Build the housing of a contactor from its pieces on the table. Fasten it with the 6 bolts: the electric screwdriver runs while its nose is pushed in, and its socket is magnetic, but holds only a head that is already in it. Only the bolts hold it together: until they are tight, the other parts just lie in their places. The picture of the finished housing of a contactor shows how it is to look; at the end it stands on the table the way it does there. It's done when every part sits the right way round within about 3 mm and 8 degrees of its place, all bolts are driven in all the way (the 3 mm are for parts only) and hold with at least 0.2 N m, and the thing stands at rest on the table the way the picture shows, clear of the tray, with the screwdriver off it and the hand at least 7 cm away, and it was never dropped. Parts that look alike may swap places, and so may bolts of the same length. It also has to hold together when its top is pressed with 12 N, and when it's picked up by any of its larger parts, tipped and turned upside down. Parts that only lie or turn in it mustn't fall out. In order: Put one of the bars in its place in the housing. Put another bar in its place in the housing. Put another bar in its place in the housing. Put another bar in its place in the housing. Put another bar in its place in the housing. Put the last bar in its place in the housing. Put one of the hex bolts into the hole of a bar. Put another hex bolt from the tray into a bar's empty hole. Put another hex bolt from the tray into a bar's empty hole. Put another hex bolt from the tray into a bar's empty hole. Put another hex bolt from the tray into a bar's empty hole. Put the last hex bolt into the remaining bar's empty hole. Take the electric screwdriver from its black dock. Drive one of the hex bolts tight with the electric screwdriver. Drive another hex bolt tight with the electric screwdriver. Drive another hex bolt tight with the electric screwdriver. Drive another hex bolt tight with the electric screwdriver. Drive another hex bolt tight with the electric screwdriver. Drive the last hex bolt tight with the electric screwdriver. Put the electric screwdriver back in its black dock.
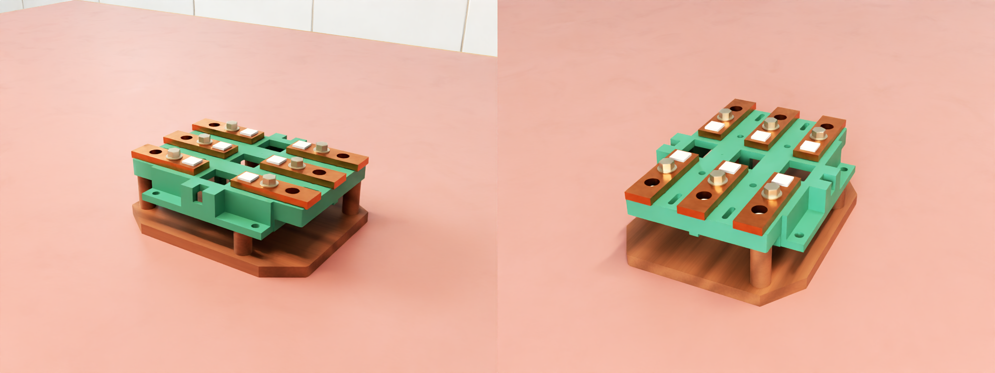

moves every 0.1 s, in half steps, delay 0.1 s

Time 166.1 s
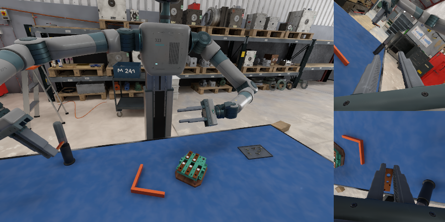C526 R413594350554583514417551523016e363519422 L518582404403503478484423561039e637572487

R638458560555556476500e491500510 L484498500
R637462564557554477500
R636464566559550477500 L500498502
R636468566561548478500
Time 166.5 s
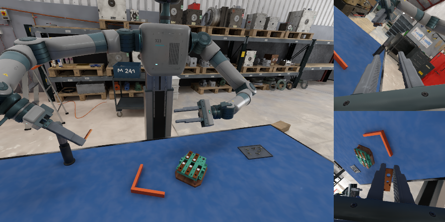C526 R435587359569570518437547561016e361519424 L515582404403502477484424563039e635574486

R633474570565546479500
R633482572567544479500
R630486575569540480500
R628490575571538480500
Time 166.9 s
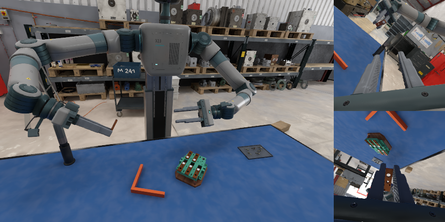C526 R456583370581554521460526588016e360521426 L515582404403502477484424563039e635574486

R626494576573534481500
R623498579573530481500e520534486
R620502583575526481500
R617504586576524484500
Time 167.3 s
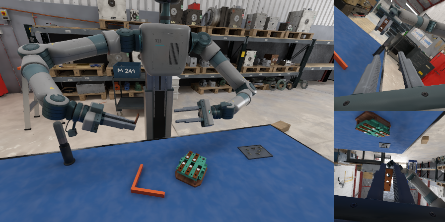C526 R476582382590536523479491597016e362526425 L515582404403502477484424563039e635574485

R613510592576520484500
R609514593576518484500
R597518590572514485500
R584520584567510486500
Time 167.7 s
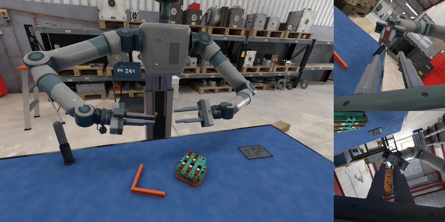C526 R494584396596517524487453587016e366533423 L515582404403502477484424563039e634574486

R569520572556506489500
R553520560546504491500
R537514544532502494500
R523510530522500495500
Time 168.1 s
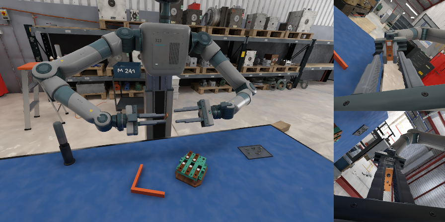C526 R505587407597503524486429569016e371544423 L515582404403502477484424563039e634574486

hold
hold
hold
hold
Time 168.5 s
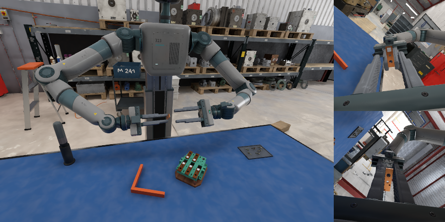C526 R507588410597500524485424563016e373548423 L515582404403502477484424563039e634574486

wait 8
L500498502500500500503
L496498501
L489500502498498500487
L482500500
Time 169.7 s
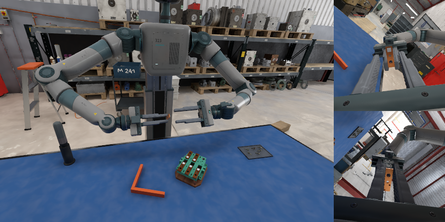C526 R507588410597500524485424563016e373548423 L515582404403502477484424563042e634574485

L471500499498498500488
L466500498
L462500497498500500500
L470500497
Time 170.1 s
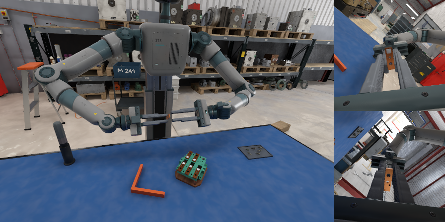C526 R507588410597500524485424563016e373548423 L510582403403502476483424563026e633575484

L478498497
hold
hold
hold
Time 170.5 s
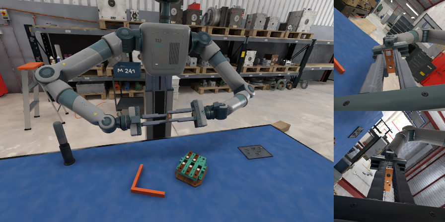C526 R507588410597500524485424563016e373548423 L507582402403502477483425564026e630576481

hold
L500498502500500500483
hold
hold
hold
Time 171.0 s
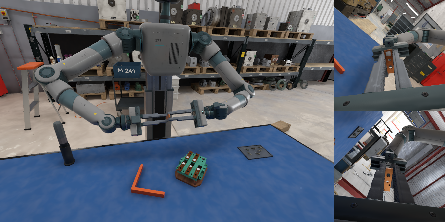C526 R507588410597500524485424563016e373548423 L507582402403502477483425564016e630576481

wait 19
R501498502500500500515
R501498502500500500512
hold
hold
R500498502
R494498501
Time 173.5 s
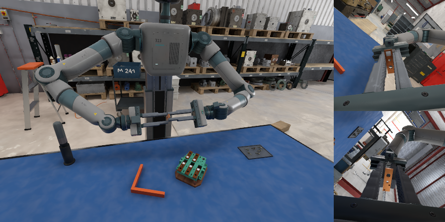C526 R508588410597500524485424563028e373548423 L507582402403502477483425564016e630576481

R482500498498500501500 L503498505
R465500493493500504500 L509498506
R449500492483498510500 L519500507501500494500
R439496489464496520500 L538506503504500483500
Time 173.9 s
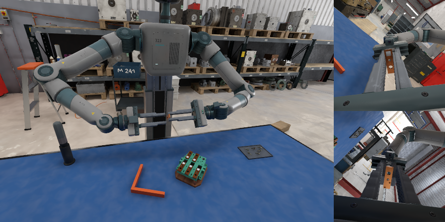C526 R504588409597502524486425565028e372547423 L507582403403502477483425564016e631576481

R435492488447494530500 L558516498506500466500
R439484487435490540500 L578528486511502447500e572366452
R445476489429484545503e462392505 L589540472515502432500e561352437
R451466488427478546500e470400503 L593552457518502420500e535362422
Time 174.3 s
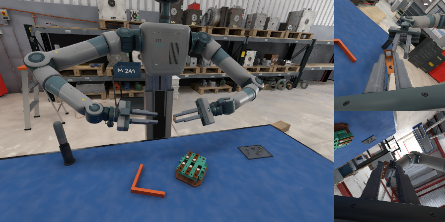C526 R494587407594525524494445583029e364534425 L516586402405521477469427561016e639564478

R455462489429474546494 L594562445519500412500
R459456490428466548500 L590574434519500406500
R459452490428460550500 L588580425519498404500
R460448488431454553500 L584586424520500400500
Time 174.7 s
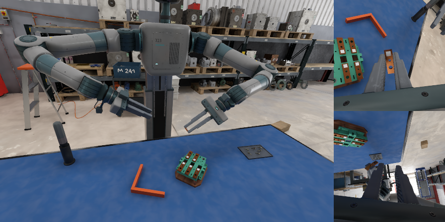C526 R487581405580557521489479597025e360518426 L530597393425564484439443555016e643542465

R460444486433450556500 L582590425520500400500
R460440486438446559500 L573590436519500404500
R460436486444442560503 L562590447518500410500
R462434489450438562500 L546582464514500427500
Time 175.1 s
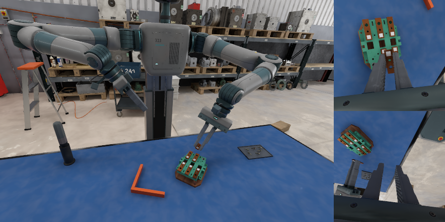C526 R480573403553584514464508593026e364503420 L542612381468595493417476550016e629528443

R462434489458434562496 L529572480511500447500
R463436491465436559500 L516554496506500468500
R465440493472442555500 L505536503
R472452497481454545500 L501520506
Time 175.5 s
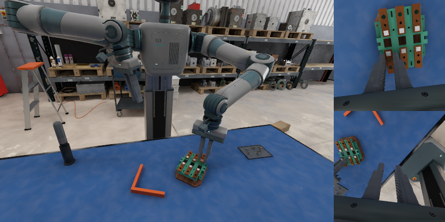C526 R473563400520598504431511572024e376489411 L547624377497600499413498549016e612527431

R479466501490468533500 L499508506500502498500
R487482501495480519500
hold
hold
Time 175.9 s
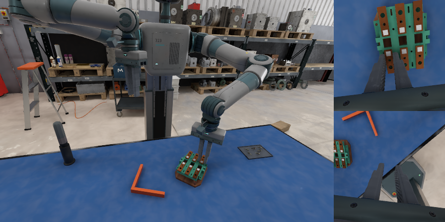C526 R470557400502600500419502558024e385481406 L547625378498600499413499550016e610528430

hold
hold
L501498502
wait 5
L501500504
L502506507
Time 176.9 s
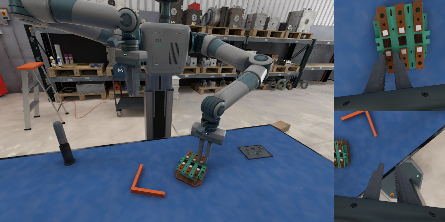C526 R470557400501600500418501557024e385481406 L547626378498600500413499550016e610528430

L504510507
L505508505
L503504503
L502502500
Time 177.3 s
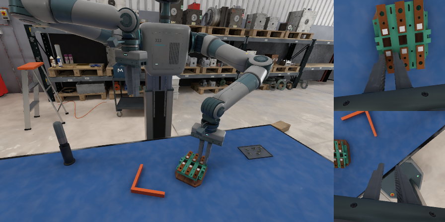C526 R470557400501600500418501557024e385481406 L548627378498600500413499550016e610529430

L504500501
hold
L503500503500500500500
L503500505
L501500504
L499500504
hold
L501498502
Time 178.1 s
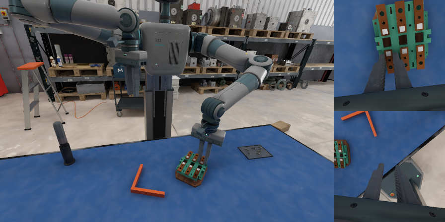C526 R470557399501600500418501557024e385481406 L548627378498600500413499550016e610529430

L501500502
L501502502
L501504504
hold
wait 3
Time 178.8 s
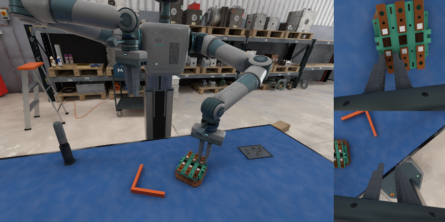C526 R470557400501600500418501557024e385481406 L548627378499600500413499550016e610529430

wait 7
L503504505
L503502505
hold
L501502504
hold
L501502502
hold
L503504503
hold
L501504502
hold
L501506502
hold
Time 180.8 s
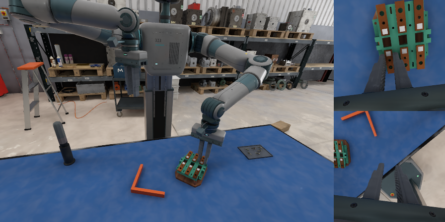C526 R470557400501600500418501557024e385481406 L548627378499600500413499550016e610529430

hold
R501498502
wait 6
L501504502
L500502502
hold
L502502500
L501502502
L503502503500500500500
L503502505
L501502506
L501504504
hold
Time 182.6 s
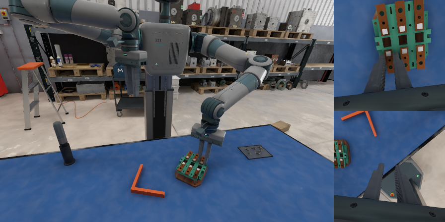C526 R470557400501600500418501557024e385481406 L548627378499600500413499550016e610529430

L501506504
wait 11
L501504502
L503502503
L503504505
L501504506
hold
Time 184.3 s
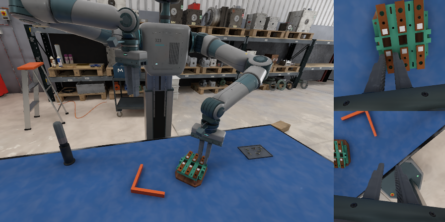C526 R470557400501600500418501557024e385481406 L548627378499600500413499550016e610529430

L499502504
hold
L500502502
L501504502
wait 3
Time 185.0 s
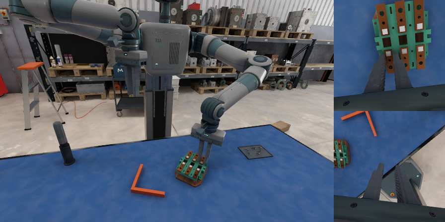C526 R470557400501600500418501557024e385481406 L548627378499600500413499550016e609529430

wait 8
L501500504
L501496502
L501494502
L503496505
hold
L501498506
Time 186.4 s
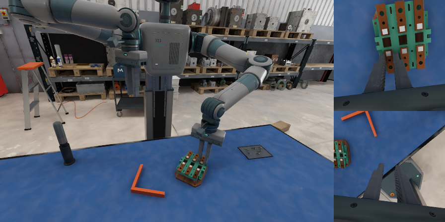C526 R470557399501600500418501557024e385481406 L548627378499600500413499550016e610529430

hold
L498500501
L500500500
L500500498
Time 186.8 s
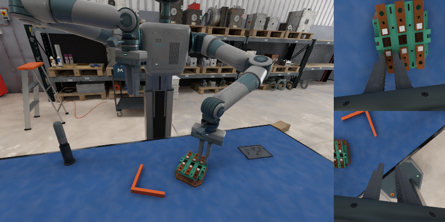C526 R470557400501600500418501557024e385481406 L548627378499600500413499550016e610529430

L502498500
L503498503
hold
L501500504
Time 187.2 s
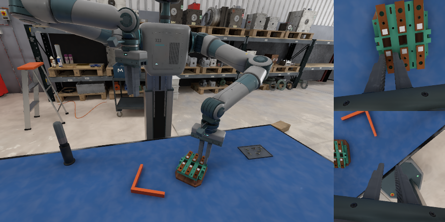C526 R470557400501600500418501557024e385481406 L548627378499600500413499550016e610529430

L501502504
L501504502
hold
hold
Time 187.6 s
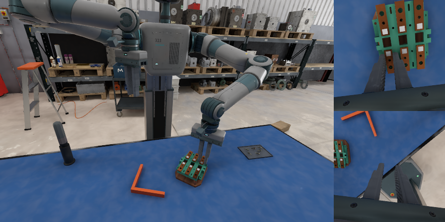C526 R470557400501600500418501557024e385481406 L548627378499600500413499550016e610529430

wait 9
L501502502
L501496504
hold
L501498502
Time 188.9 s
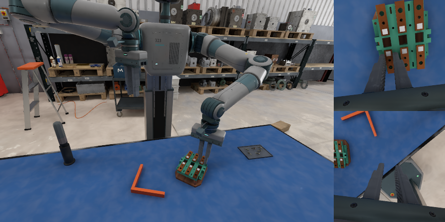C526 R470557400501600500418501557024e385481406 L548627378499600500413499550016e610529430

L500498502
L500498500
L502498500
L504498501
